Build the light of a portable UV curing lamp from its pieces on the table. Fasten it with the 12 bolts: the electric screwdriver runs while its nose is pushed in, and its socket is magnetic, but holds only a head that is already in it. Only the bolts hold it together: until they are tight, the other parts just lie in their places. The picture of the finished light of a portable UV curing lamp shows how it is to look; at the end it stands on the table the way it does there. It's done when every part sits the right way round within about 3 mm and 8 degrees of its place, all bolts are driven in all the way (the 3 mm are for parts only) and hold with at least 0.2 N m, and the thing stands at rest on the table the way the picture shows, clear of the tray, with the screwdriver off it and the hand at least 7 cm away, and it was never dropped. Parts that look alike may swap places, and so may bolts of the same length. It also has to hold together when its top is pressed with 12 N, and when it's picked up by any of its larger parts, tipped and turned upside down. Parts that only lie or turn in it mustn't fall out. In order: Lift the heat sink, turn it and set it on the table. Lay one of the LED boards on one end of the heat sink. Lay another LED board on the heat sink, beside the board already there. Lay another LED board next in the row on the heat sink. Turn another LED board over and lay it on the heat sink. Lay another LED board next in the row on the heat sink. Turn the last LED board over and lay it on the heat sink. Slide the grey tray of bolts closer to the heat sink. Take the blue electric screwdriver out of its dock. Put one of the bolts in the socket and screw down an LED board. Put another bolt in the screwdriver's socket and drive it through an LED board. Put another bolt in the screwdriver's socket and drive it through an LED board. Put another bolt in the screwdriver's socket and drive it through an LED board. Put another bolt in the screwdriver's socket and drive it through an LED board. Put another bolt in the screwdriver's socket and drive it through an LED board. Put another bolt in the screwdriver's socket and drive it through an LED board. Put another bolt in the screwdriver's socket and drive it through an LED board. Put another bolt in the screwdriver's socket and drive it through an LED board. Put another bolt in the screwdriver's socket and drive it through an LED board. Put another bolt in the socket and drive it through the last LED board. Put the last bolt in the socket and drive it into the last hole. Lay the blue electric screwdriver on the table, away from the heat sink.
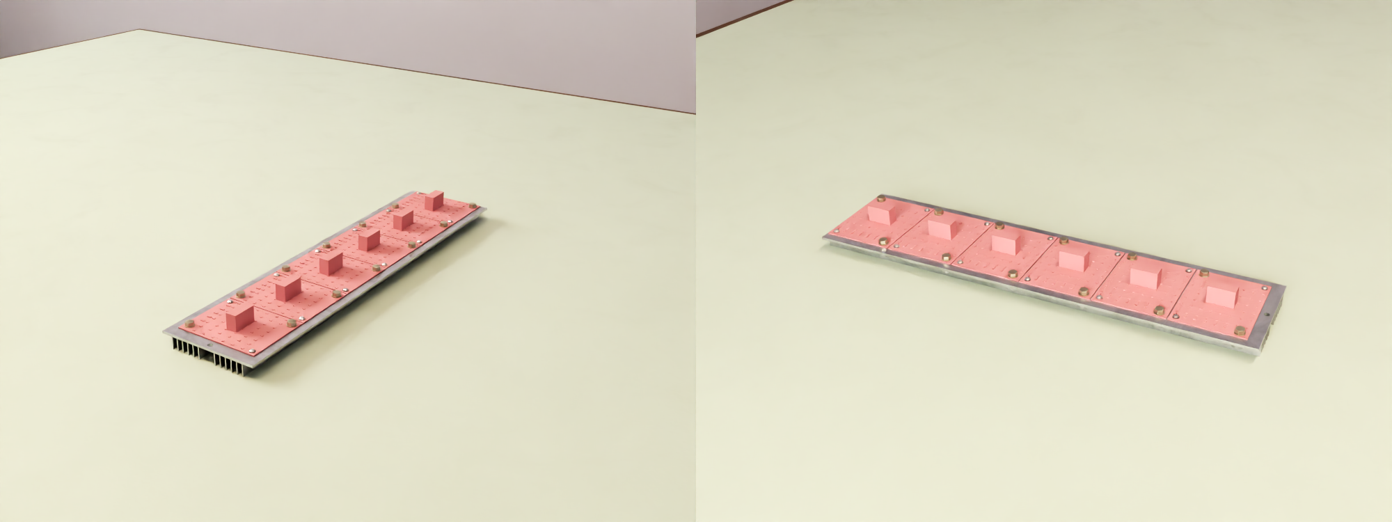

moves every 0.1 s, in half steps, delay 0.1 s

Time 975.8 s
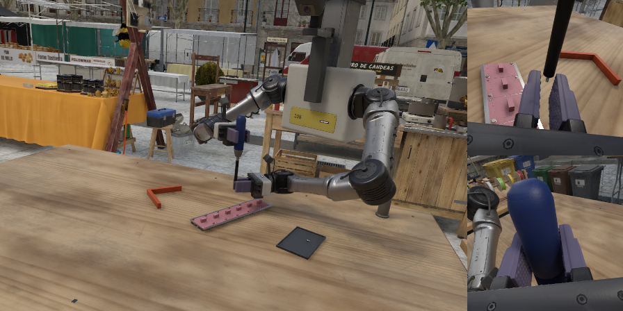C517 R512562505548498413413500452031e473585623 L510605509405502469469501595013e603577466

L513502505500502496500
R504502502 L530504511501508489500
R510510507 L549510519503512481500
R520524517 L567518528505516473500
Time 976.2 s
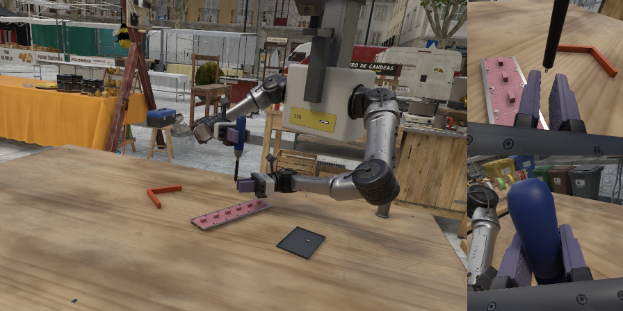C517 R512562506548498413413500452031e474585623 L514606511404508472472502596013e605577464

R531536527 L579532539506522467500e536478478
R538546536 L581540547506524467500
R540552539 L577540547506522467500
R540552539 L565534540505518473500
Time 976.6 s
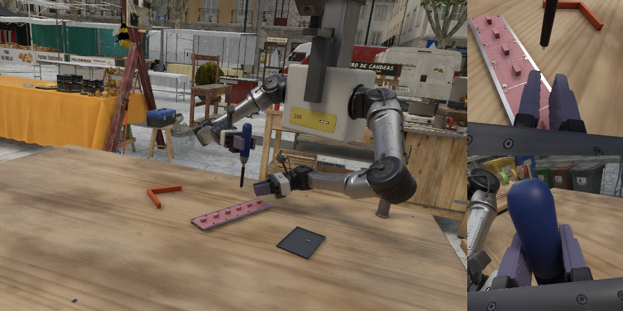C517 R519570512548498412412500452031e476589628 L530613519405530487487502599013e613573460

R540548536 L547522527503514481500
R533540528 L526512516504510488500e505488494
R523530521 L509504505
R512516511
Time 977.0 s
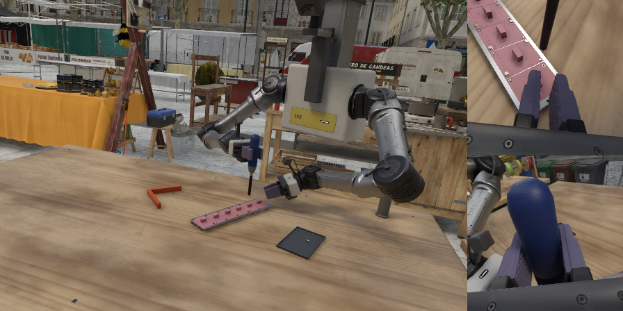C517 R526580519548498412412500452031e480593636 L539617525409542496496500600013e616571459

R504506505
L500500500
hold
hold
hold
